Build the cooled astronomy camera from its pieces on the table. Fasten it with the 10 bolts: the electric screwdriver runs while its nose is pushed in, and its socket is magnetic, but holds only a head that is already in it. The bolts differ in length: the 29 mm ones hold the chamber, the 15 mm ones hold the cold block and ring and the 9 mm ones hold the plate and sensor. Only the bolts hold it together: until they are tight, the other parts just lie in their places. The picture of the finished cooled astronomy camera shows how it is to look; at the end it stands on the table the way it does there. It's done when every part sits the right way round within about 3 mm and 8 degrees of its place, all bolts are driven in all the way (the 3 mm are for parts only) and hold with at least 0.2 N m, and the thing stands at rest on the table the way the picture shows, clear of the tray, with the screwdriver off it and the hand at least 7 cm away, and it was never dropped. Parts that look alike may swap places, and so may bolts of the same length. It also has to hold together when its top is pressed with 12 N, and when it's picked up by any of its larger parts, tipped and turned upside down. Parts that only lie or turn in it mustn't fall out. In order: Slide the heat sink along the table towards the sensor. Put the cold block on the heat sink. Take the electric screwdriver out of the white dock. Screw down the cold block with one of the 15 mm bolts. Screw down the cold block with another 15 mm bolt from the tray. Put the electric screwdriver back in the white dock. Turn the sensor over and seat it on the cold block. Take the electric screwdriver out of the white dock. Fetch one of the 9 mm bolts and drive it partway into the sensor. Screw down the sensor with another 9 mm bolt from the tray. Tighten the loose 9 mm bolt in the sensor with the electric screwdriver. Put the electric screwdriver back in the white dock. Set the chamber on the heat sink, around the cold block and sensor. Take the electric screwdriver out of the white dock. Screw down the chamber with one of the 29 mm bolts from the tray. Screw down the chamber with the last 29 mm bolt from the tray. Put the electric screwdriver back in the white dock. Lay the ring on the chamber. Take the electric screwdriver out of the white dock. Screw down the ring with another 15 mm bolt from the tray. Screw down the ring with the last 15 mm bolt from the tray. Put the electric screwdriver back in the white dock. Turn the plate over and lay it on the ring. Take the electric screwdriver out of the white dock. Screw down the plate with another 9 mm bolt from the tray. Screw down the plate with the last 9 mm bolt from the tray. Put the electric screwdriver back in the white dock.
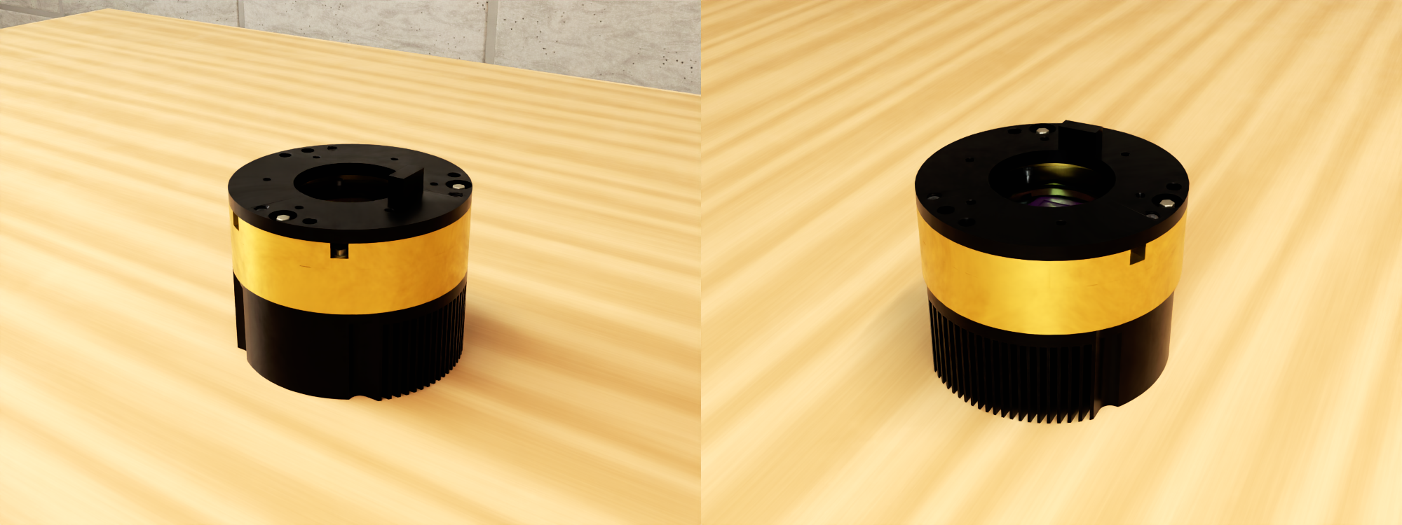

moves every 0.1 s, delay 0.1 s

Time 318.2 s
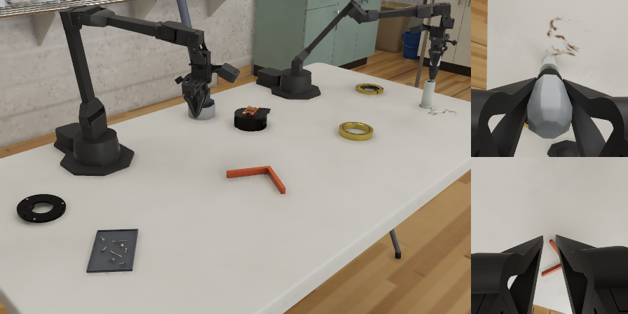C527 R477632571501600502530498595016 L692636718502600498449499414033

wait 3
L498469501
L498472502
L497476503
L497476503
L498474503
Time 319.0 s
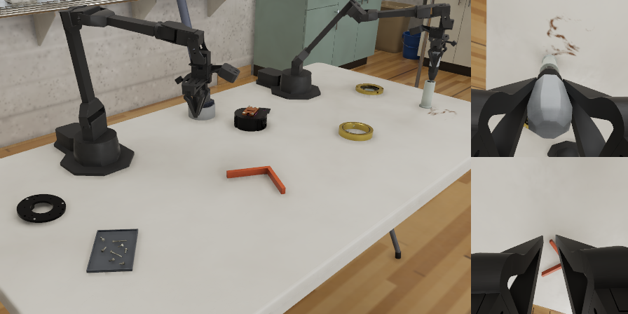C527 R477632571501600502530498595016 L692637718502600498449499414033

hold
hold
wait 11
L498472500
L498475499
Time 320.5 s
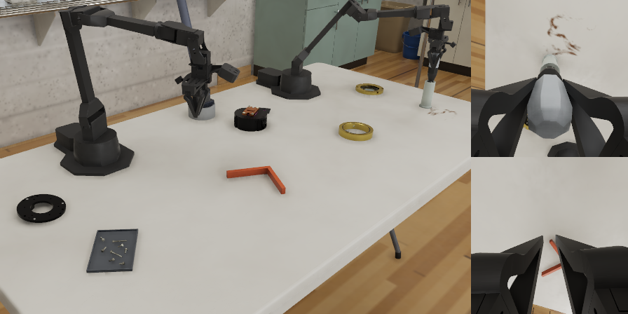C527 R477632571501600502530498595016 L692638718502600498449499414033

L498479499
L499480499
L499478499
hold
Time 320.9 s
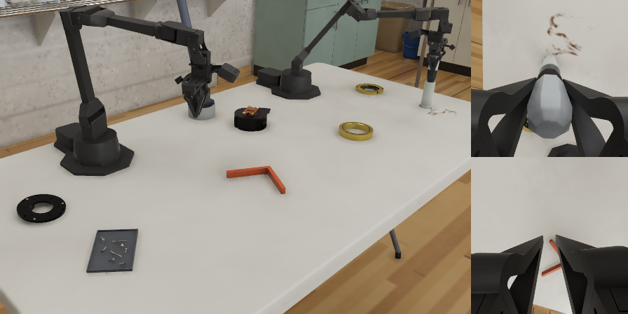C527 R477632571501600502530498595016 L692641718502600498449499414033

hold
hold
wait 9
L500471500498500494527
hold
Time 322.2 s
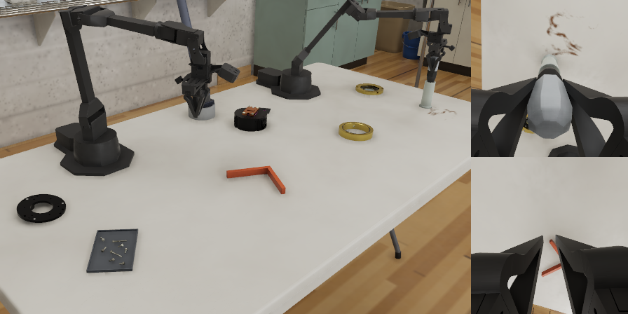C527 R477632571501600502530498595016 L691641718502600498449499414033

hold
hold
hold
hold
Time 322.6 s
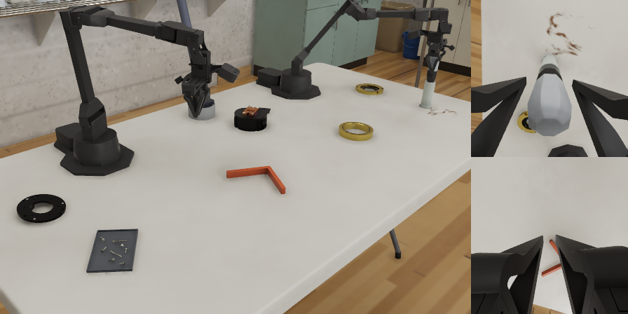C527 R477632571501600502530498595016 L691641718502600498449499414060

hold
hold
hold
hold
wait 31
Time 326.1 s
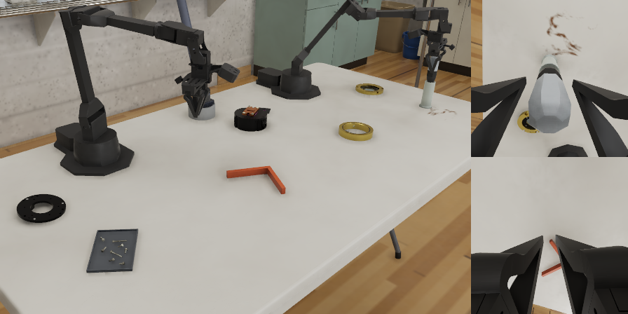C527 R477632571501600502530498595016 L691640718503600497449499414060

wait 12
L499474500
L495471503
L489466507498500496500
L482459512
L477452516499499496500
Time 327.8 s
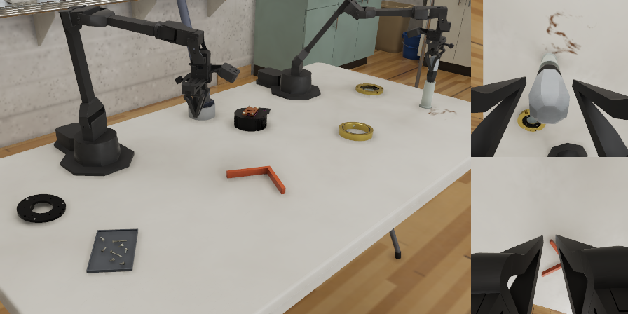C527 R477632571501600502530498595016 L690639719503600497449499414060

L470448517
L464448516499500496506
L459453507499503495500
L457460495498506495500
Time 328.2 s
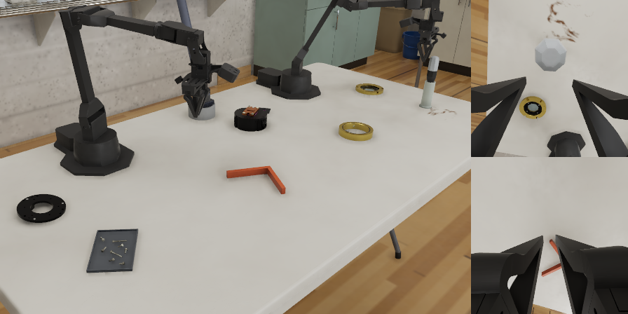C527 R477632571501600502530498595016 L682630723502600497449499414064

L457471477498509495500
L457481458498512495500
L459488448498514496500
L460491444498514496500
